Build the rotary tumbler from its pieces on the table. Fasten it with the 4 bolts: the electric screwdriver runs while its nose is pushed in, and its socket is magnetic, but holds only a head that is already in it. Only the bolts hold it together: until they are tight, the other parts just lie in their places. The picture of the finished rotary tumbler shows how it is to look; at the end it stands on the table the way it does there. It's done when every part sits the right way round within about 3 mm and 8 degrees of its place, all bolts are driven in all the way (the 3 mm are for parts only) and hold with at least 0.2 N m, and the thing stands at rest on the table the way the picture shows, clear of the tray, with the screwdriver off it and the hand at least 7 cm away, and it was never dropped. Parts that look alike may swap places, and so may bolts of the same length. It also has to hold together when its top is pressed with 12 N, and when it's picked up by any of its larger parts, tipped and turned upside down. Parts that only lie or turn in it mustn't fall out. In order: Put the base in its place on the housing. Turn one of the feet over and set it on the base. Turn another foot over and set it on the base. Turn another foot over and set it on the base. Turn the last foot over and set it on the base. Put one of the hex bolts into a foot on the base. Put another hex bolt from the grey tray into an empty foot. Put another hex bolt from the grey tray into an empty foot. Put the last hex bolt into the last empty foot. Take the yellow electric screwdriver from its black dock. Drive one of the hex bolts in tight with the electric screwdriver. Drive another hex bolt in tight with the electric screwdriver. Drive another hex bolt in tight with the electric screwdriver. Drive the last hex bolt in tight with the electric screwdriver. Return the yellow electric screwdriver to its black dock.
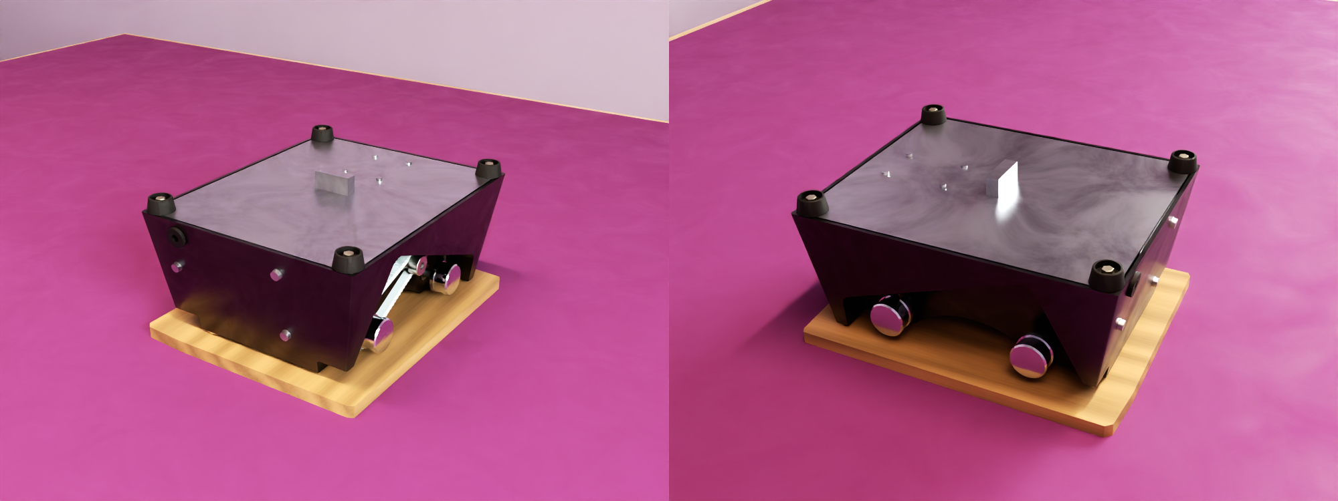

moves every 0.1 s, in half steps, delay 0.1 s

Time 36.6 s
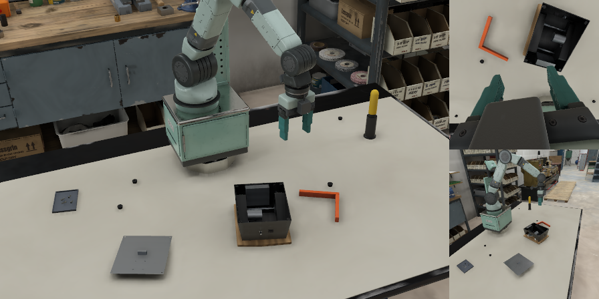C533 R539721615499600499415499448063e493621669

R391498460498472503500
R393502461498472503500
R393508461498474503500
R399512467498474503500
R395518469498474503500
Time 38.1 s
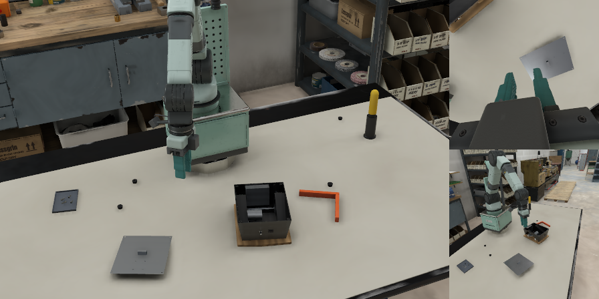C533 R455737587498600491471491405030e460625651

R409560470496478502500
R413568470497480501500
R423578474497482501500
R434586478497484501500
R445596479499488502500
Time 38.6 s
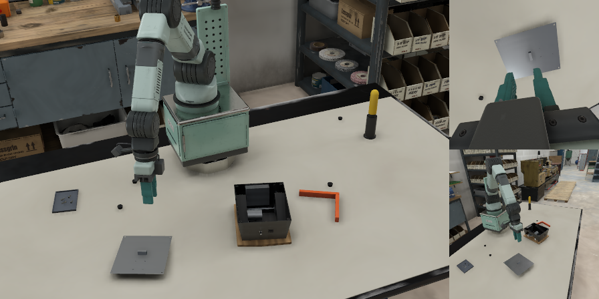C533 R435752580499599489488489401030e447635641

R456600481499492502500
R471596486
R482592492498498499500
R493568496
R498550499
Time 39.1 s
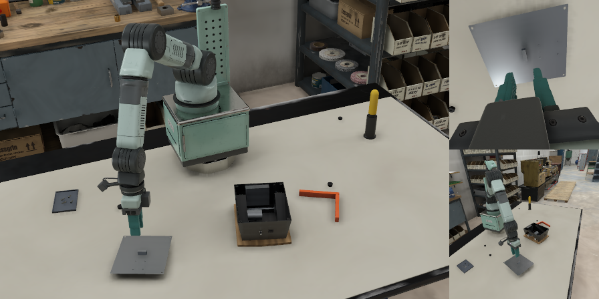C533 R424779576500599488495488401030e435655628

R503528499
R501512498
hold
R500500500
hold
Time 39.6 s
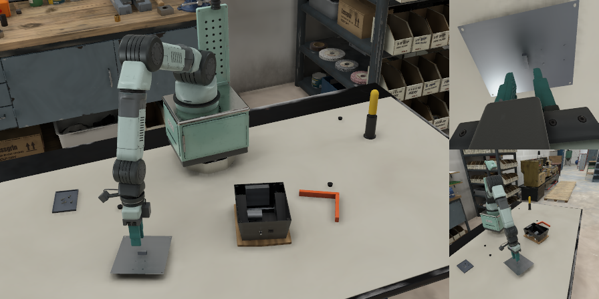C533 R424784576500599488495488401030e435658626

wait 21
R500502500500500500494
R501508498
R503516495
R504526489
R505534487
R504536493
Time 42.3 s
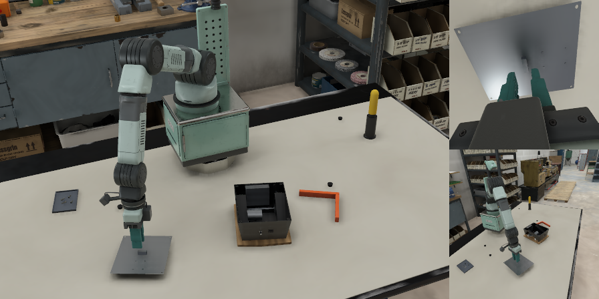C533 R425787574500599488495488401024e435660624

R499530497
R498520499
R498510496499500502476
R498506499
R500502500
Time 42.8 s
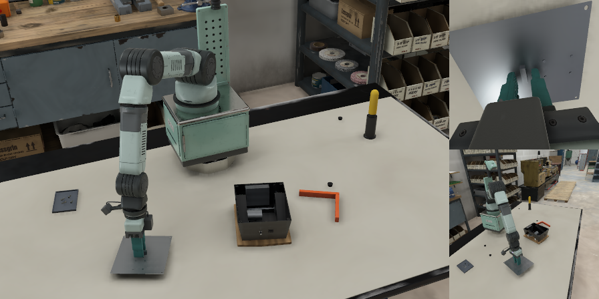C533 R425794573499599488495488401017e435666622

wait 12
R500500500
hold
hold
hold
hold
hold
R500498500
R501494498
R501482498
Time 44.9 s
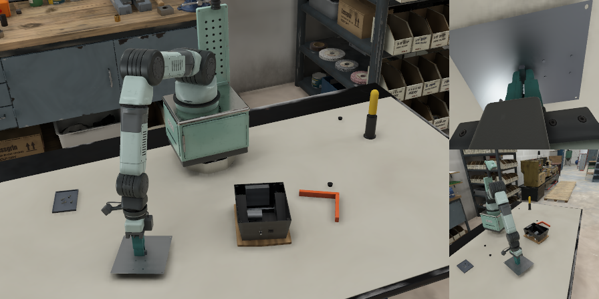C533 R425794573499599488495488401008e435666622

R501468498
R505448503e514460515
R515434506501498498500
R532424512503498499500
R549426519503498499500
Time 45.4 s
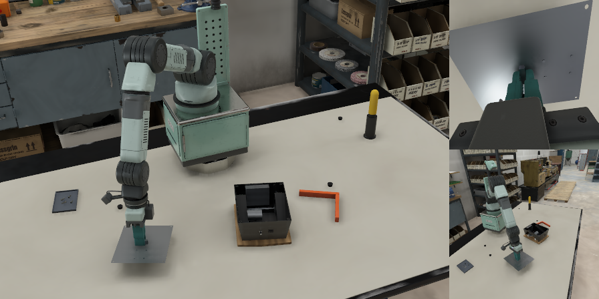C533 R427783574500599488496488401008e438658625

R568434523504498500500
R577450526504498500500
R585458529504496500500
R583466532504496500500
R589470534505496499500
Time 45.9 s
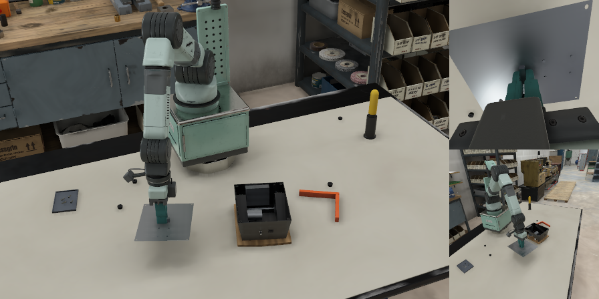C533 R446768581499600491498491400008e450644631

R591476535
R593480536503498499500
R598482539504496500500
R594488537504496500500
R591492535505498499500
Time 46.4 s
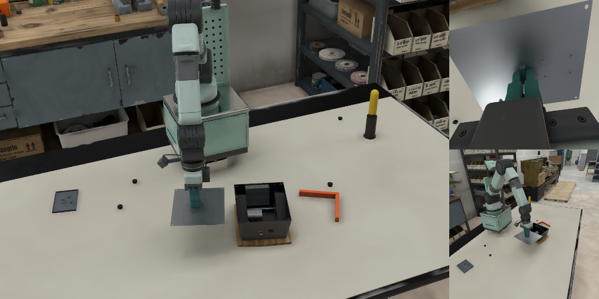C533 R470763590499600495501495400008e466636637

R593494536504498498500
R593496536503496499500e563494516
R595500535503496499500
R593504531504498500500
R594510529
